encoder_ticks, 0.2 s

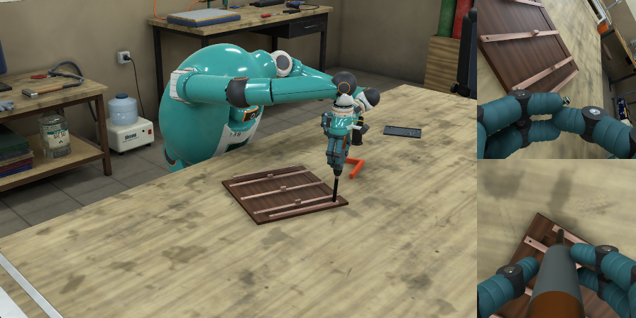R joints 124 39 -75 47 -85 97 -66, 669 -119 156, 1 1 -100, 22 -98 0, 28, tips 0 -23 145, 12 20 145, -12 23 145. L joints 59 62 -20 108 -55 66 -98, 457 89 131, -13 -92 -37, -66 -19 73, 0, tips 0 5 129, 12 -4 130, -12 -4 130. Torso joints 351. Base. Camera 1507 -1330 813, -66 63 -41, 69 72 -1
3463,2494,1198,2588,1078,3154,1292,28,0,-23,145,12,20,145,-12,23,145,2714,2756,1821,3276,1425,2800,928,0,0,5,129,12,-4,130,-12,-4,130,351,0,0,2048

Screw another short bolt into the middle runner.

3459,2494,1198,2588,1079,3152,1291,40,0,-28,145,12,28,146,-12,29,146,2715,2755,1820,3276,1425,2800,928,0,0,4,128,12,-3,129,-12,-2,129,351,0,0,2048
